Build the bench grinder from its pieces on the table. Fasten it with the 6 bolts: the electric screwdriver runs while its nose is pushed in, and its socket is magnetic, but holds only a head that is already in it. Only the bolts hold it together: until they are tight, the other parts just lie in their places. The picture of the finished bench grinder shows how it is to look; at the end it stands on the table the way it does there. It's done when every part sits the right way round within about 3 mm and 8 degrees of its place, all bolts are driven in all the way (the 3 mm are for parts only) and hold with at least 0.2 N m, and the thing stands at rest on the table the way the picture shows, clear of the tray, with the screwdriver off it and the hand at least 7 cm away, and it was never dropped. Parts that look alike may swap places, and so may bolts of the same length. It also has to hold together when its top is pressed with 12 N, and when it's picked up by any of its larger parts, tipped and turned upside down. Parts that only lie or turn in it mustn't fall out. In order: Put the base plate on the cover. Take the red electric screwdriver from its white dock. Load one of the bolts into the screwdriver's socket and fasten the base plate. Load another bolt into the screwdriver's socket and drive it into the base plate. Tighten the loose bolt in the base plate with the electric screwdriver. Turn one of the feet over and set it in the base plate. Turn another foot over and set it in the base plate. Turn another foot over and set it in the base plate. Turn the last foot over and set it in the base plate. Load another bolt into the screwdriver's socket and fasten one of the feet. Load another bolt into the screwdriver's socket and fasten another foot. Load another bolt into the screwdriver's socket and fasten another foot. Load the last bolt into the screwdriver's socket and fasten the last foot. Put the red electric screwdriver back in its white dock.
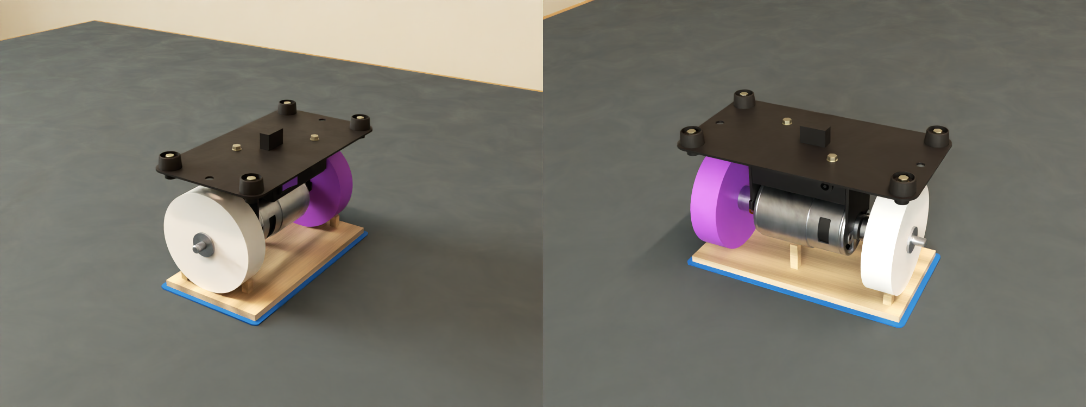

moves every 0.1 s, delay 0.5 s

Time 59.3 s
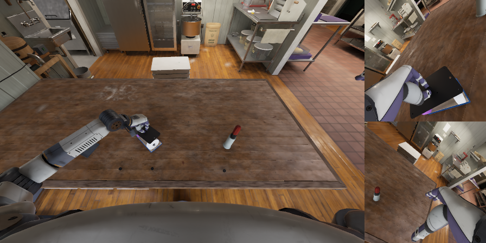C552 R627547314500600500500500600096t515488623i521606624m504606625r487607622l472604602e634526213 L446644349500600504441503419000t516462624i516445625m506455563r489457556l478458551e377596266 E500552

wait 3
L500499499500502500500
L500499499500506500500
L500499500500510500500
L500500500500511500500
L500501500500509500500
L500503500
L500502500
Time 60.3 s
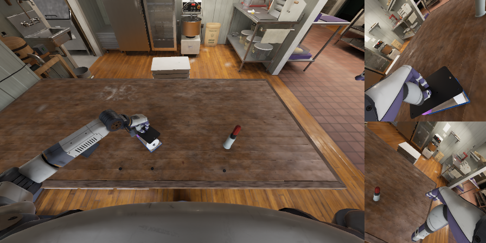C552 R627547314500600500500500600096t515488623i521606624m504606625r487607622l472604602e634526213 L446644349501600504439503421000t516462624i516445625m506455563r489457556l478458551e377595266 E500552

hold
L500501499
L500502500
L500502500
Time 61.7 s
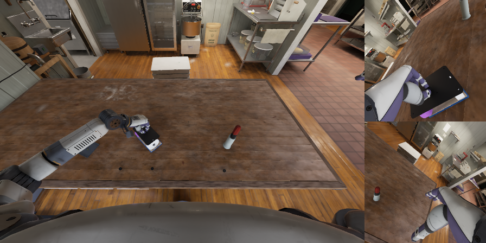C552 R627547314500600500500500600096t515488623i521606624m504606625r487607622l472604602e634526213 L446646349501600504430503428000t516461623i517447624m506455563r489457556l478458551e377595267 E500552

Lt500495498i500505498
Lt500501500i499500500
Lt500503500i499497500
Lt500506500i499494500m500500501r500500501
hold
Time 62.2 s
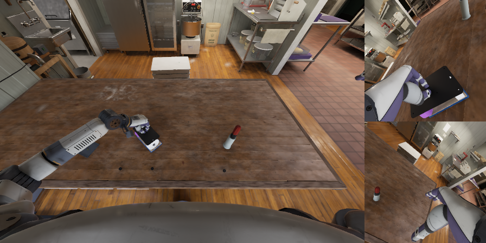C552 R627547314500600500500500600096t515488623i521606624m504606625r487607622l472604602e634526213 L446646349501600504430503428000t516461623i517446625m506455563r489457556l478458551e377595267 E500552

Lt500504501i500495501m500501504r500501504l500501503
Lt500503501i500496501m500503504r500501505l500501504
Lt500503501m500501504r500501505l500501504
Li499498500m500500506r501501505l500501505
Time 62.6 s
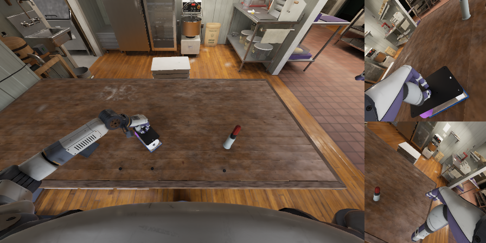C552 R627547314500600500500500600096t515488623i521606624m504606625r487607622l472604602e634526213 L446646349501600504430503428000t516464623i516444624m506455563r489457556l479458551e377595267 E500552

Lm500499506r501501504l500501504
Lm500500502l500501503
Lm500500502
Lt499502500
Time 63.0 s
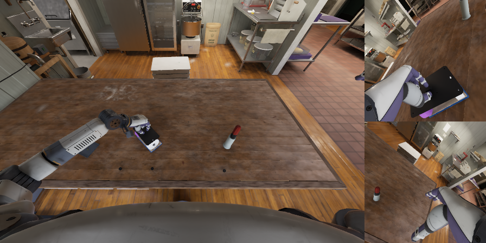C552 R627547314500600500500500600096t515488623i521606624m504606625r487607622l472604602e634526213 L446646349501600504430503428005t515468624i516439625m506457567r489458560l479459554e377595267 E500552

Lt499502501
L500498500
L500495500
L500490500
L500487500t500499499m500500501r500500501
L500488500l500500501
L500491500i500499500
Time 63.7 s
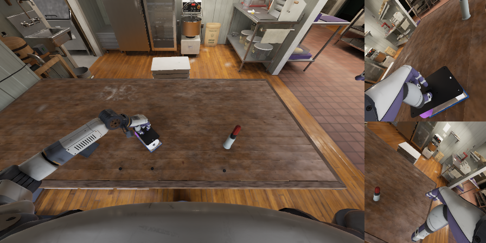C552 R627547314500600500500500600096t515488623i521606624m504606625r487607622l472604602e634526213 L446646349501600504430503428007t515470624i515437625m506457573r490459565l479460559e377595267 E500552

hold
hold
hold
hold
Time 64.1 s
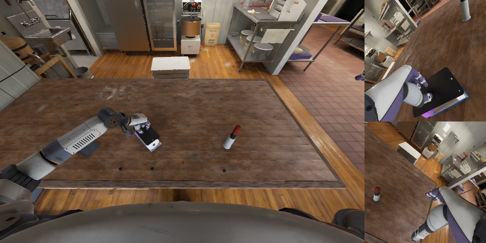C552 R627547314500600500500500600096t515488623i521606624m504606625r487607622l472604602e634526213 L446642349501600504430503428008t515470624i515437625m506457573r490459565l479460559e376593267 E500552

hold
hold
hold
hold
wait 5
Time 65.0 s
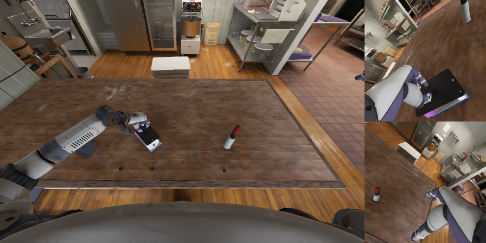C552 R627547314500600500500500600096t515488623i521606624m504606625r487607622l472604602e634526213 L446641349501600504430503428008t515470624i515437625m506457574r490459566l479460559e376593267 E500552

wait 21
Rt501500500
Rt521513503i500494501m500498499r500499500
Rt550544495i501483497m500490496r500493499l500496502
Rt557575476i502478486m501485492r500482494l499484503
Rt531591457i502482480m501482488r499479490l498471497
Rt505567462i501490484r499480485l497471488
Rt491538476i500500493
Rt493514489i500501498m500498498l498495493
Rt495506496l498499497
Rt496503499l499499498
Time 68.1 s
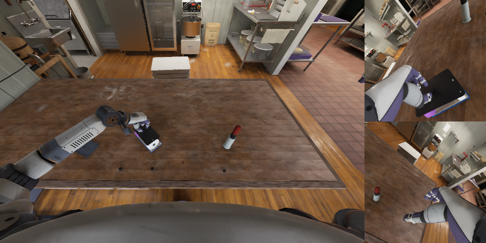C552 R627547314500600500500500600033t571540613i522584617m504593619r488593619l472593606e634526213 L446641349501600504430503428008t515470624i515437625m506457574r490459566l479460559e376593267 E500552

hold
Rl500499499
hold
hold
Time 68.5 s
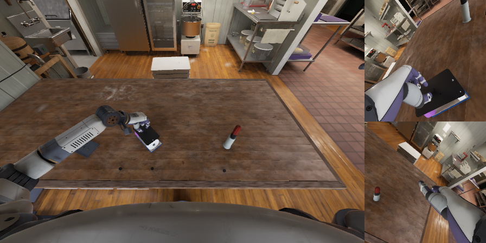C552 R627547314500600500500500600000t568593581i523580606m505584612r487578606l470570593e634526213 L446641349501600504430503428008t515470624i515437625m506457574r490459566l479460559e376593267 E500552

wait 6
R498501503500499501500
R495502506500498501500
R490504513500495503500
R485505520500493505500
R479509527500491508500
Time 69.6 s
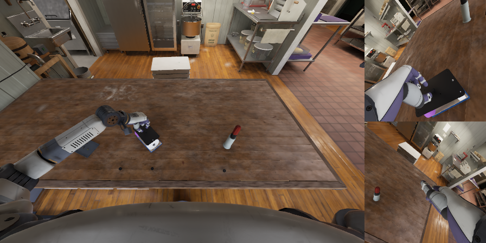C552 R627547314500600500500500600000t564596580i523580605m505584611r487578605l468569591e634526213 L446641349501600504430503428008t515470624i515437625m506457574r490459566l479460559e376593267 E500552

R474512532501489510500
R470516535501488513500
R468519536501487516500
R466524535501487520500
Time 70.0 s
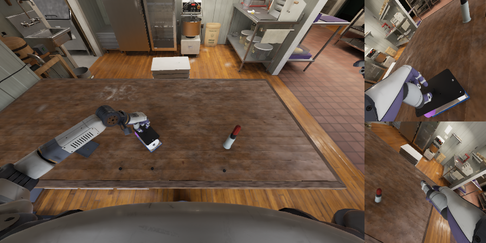C552 R623548318496600500494500600000t564596580i523580605m505584611r487578605l468569591e636529218 L446641349501600504430503428008t515470624i515437625m506457574r490459566l479460559e376593268 E500552

R466527534501488523500
R468531530501490526500
R471536528501491529500
R479541523500495531500
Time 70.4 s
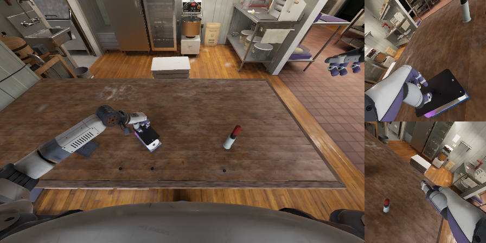C552 R612553331480598499479497598000t564596580i523580605m505584611r487578605l468569591e640540234 L446641349501600504430503428008t515470624i515437625m506457574r490459566l479460559e376593268 E500552

R485547519499498533500
R495551512498502534500
R502556506497505534500e495537497
R508560499496509533500e492548489
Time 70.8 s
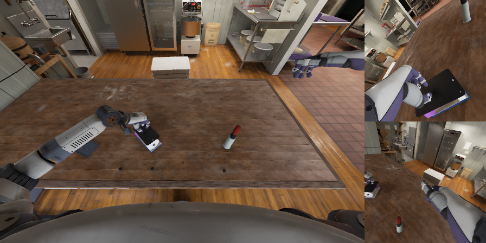C552 R600562341454589495468489594000t564596580i523580605m505584611r487578605l468569591e640551244 L446641349501600504430503428008t515470624i515437625m506457574r490459566l479460559e376593267 E500552

R510562492495511531500e486562482
R513563484495512528500e477571473
R515564478494513526500e466579468
R516561474494514524500e458575466
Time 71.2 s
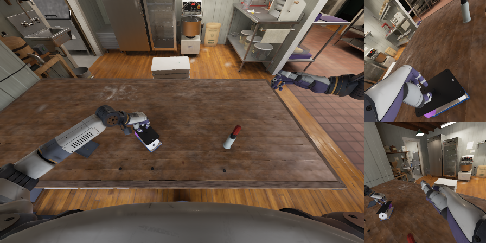C552 R593582348417556493476476594000t564596580i523580605m505584611r487578605l468569591e639563248 L446641349501600504430503428008t515470624i515437625m506457574r490459566l479460559e376593267 E500552

R514556473494513521500e454564468
R511549474494512517500e456552472 L500500500
R507541476495510513500e460540477
R505530481496507509500e469527483
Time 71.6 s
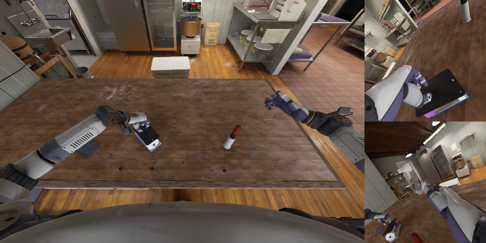C552 R597601344403524503497476597000t564596580i523580605m505584611r487578605l468569591e634582242 L446641349501600504430503428008t515470624i515437625m506457574r490459566l479460559e376593267 E500552

R502520487498504506500
R502510493499502503500e487510496
hold
hold
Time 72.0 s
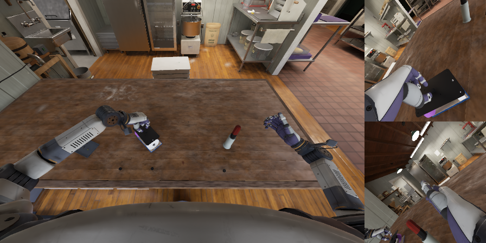C552 R602621335402499520520486597000t564596580i523580605m505584611r487578605l468569591e618607230 L446641349501600504430503428008t515470624i515437625m506457574r490459566l479460559e376593267 E500552

Re498501501
hold
hold
hold
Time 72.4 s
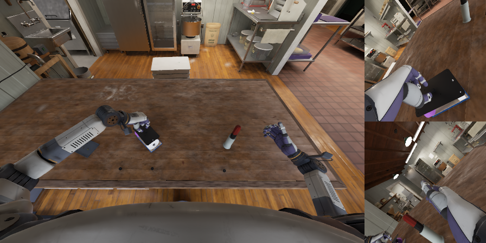C552 R603628330404492526526491596000t564596580i523580605m505584611r487578605l468569591e608616225 L446641349501600504430503428008t515470624i515437625m506457574r490459566l479460559e376593267 E500552

hold
hold
hold
hold
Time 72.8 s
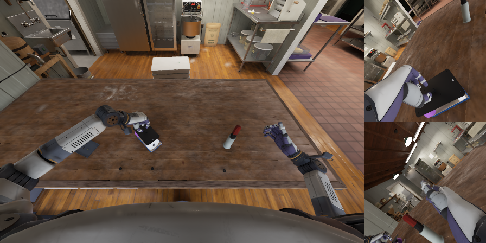C552 R603628331404493525526491596000t564596580i523580605m505584611r487578605l468569591e607616225 L446641349501600504430503428008t515470624i515437625m506457574r490459566l479460559e376593267 E500552

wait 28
R494500502501500500500
R486500504503500501500
R475500507506500502500
R466501509509500503500
R460501511510500504500
R459501512510500504500
R459501511510500504500
R460500510509500504500e473514509
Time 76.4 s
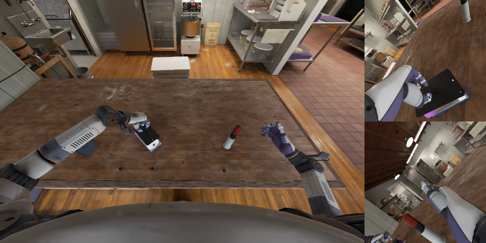C552 R599628332404491525526488596000t564596580i523580605m505584611r487578605l468569591e604619226 L446641349501600504430503428008t515470624i515437625m506457574r490459566l479460559e376593267 E500552

R461500507506500503500
R463499505
R467499503
R470499502
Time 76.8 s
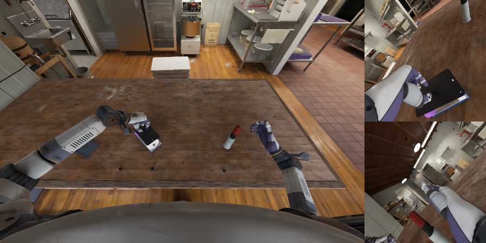C552 R584628336404482523527476593000t564596580i523580605m505584611r487578605l468569591e593626230 L446641349501600504430503428008t515470624i515437625m506457574r490459566l479460559e376593267 E500552

R474500499
R478500496
R484500493
R488500492
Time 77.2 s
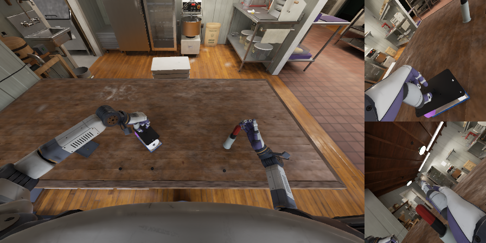C552 R569627338405479522528472592000t564596580i523580605m505584611r487578605l468569591e585630230 L446641349501600504430503428008t515470624i515437625m506457574r490459566l479460559e376593267 E500552

R492500492
R495501494
R498500496e502499496
hold
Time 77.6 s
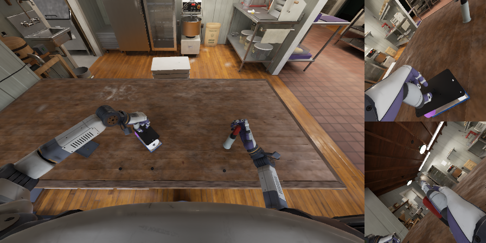C552 R561627337405479522528472592000t564596580i523580605m505584611r487578605l468569591e580631228 L446641349501600504430503428008t515470624i515437625m506457574r490459566l479460559e376593267 E500552

R500500500
hold
hold
Ri500487493m500486492r501486492l501490493
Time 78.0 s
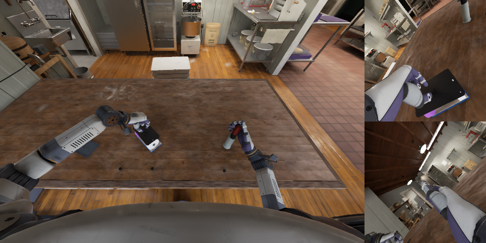C552 R558627335405479522528472592000t564596580i523580605m505584611r487578605l468569591e579631225 L446641349501600504430503428008t515470624i515437625m506457574r490459566l479460559e376593267 E500552

hold
Ri499488492m500487492r501487492l501490493
Ri500502501m500489490r500490490l500500501
Rm500490490r500491490
Rm500491489r500492489
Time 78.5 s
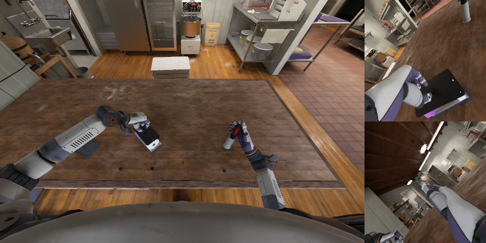C552 R558627335405479522528472592000t564596580i523580605m505584611r487578605l468569591e579631225 L446641349501600504430503428008t515470624i515437625m506457574r490459566l479460559e376593267 E500552

Rm500493489r501494489
Rm500493489r501497495
Ri500497498m500496494r500500499l500498498
Rm500499499r500499499
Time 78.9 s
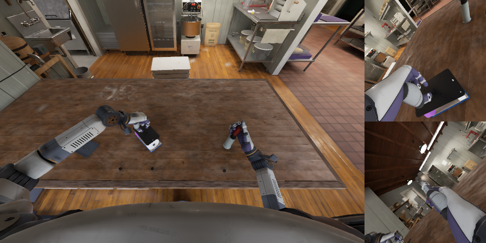C552 R558627335405479522528472592000t564596580i523569599m505565599r487560593l469559586e580631225 L446641349501600504430503428008t515470624i515437625m506457574r490459566l479460559e376593267 E500552

Rt498501499i500496497m500499499l501498498
Rt497501499i500496497m500499498l501498498
Rt497502499i499495497r500499498l501497498
Rt495502499i499495496m500498497r500499497l500497498
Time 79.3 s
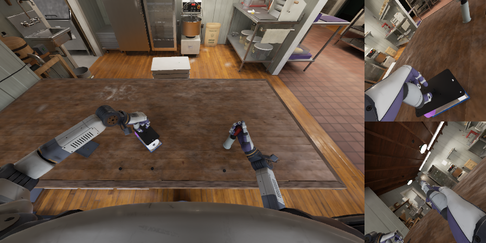C552 R558627335405479522528472592000t564596580i523572601m505557587r488553583l469561587e580631225 L446641349501600504430503428008t515470624i515437625m506457574r490459566l479460559e376593267 E500552

Rt494502499i500496496r500499497l500497498
Rt495502499
R501500498t497501499i500497498m500499497r500499498
R501498498t498501500i500498498m500499497r500499498
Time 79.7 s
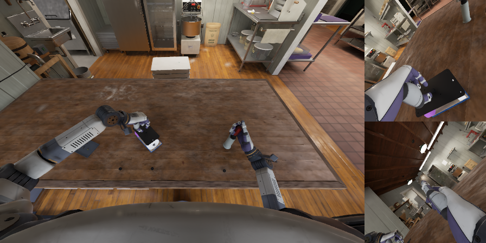C552 R558627335405479522527472592000t562597579i523568598m505555586r488553584l470559584e580631225 L446641349501600504430503428008t515470624i515437625m506457574r490459566l479460559e376593267 E500552

R501493498i500498498
R501485498i500498498m500499497r500499498
R500476498i500498498m500499497r500499498
R500467499i500498498m500499497r500499498l500499499
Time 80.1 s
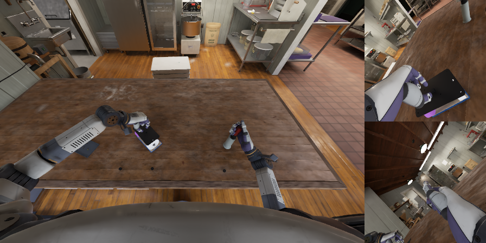C552 R558627335405479522527472592000t556599578i523564594m505554585r488551582l470556583e580631225 L446641349501600504430503428008t515470624i515437625m506457574r490459566l479460559e376593267 E500552

R500460500i500498498m500499497r500499498
R501455500i500498498m500499497r500499498e519492494
R502454500i500498498m500499497r500499498
R502455500i500498498m500499497r500499498l501499499
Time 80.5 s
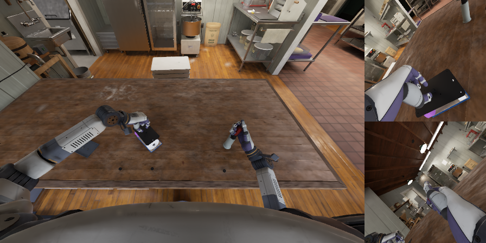C552 R558624335405478522528472592000t554600578i523562592m505552584r488549581l470555582e580630223 L446641349501600503430503428008t515470624i515437625m506457574r490459566l479460559e376593267 E500552

R501461500i500498498m500499497r500499498
R500470500i500498498m500499497r500499498
R500481500i500498498m500499497r500499498l500499499
R500491500i500498498r500499498
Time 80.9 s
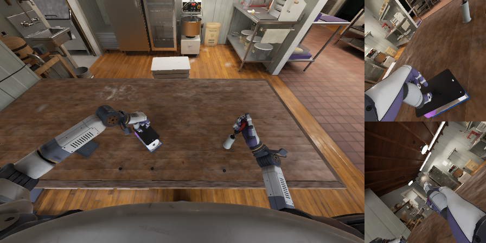C552 R558609335405479522528472592000t554600578i523559591m505550582r488548580l470555582e587628221 L446641349501600504430503428008t515470624i515437625m506457574r490459566l479460559e376593267 E500552

Ri500498498m500499497r500499498
Ri500498498r500499498l500499499
Ri500498498m500499497r500499498
Ri500498497m500499497r500499498
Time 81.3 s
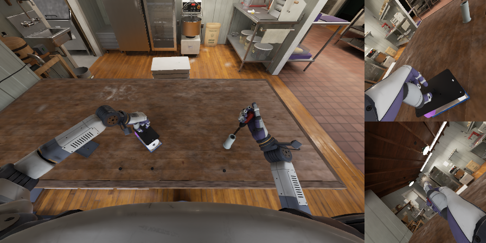C552 R558596335405479522528472592000t554600578i522557590m505548581r488546578l471554581e591626222 L446641349501600504430503428008t515470624i515437625m506457574r490459566l479460559e376593267 E500552

Rr500499498l500499499
Rm500499497r500499498
Ri500498497r500499498
Rm500499497r500499498l500499499
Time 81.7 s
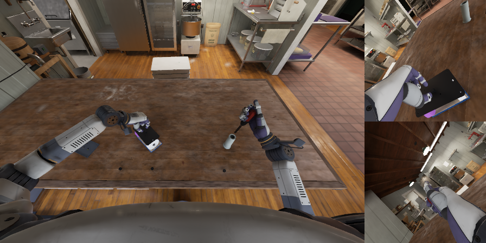C552 R558594335405479522528472592000t554600578i523554588m505546579r488544576l471553580e592625222 L446641349501600504430503428008t515470624i515437625m506457574r490459566l479460559e376593267 E500552

Rr500500498
Rt503499500i500499497m500500497r500500498
Rt505498501i500499497m500500497r500500498l500499499
Rt508497501r500500498
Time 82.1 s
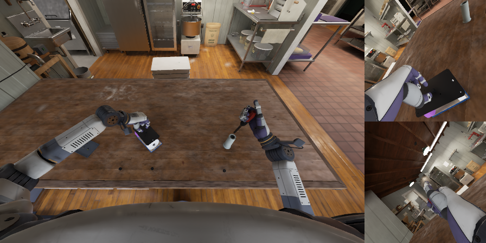C552 R559594335405478522528472592000t554600578i522553586m505544576r488542575l471552579e592625222 L446641349501600504430503428008t515470624i515437625m506457574r490459566l479460559e376593267 E500552

Rt507497502i500499497m500500497r500500498
Ri500499497m500500497r500500498l500499499
Rm500500497r500500498
Ri500499497m500500497r500500498
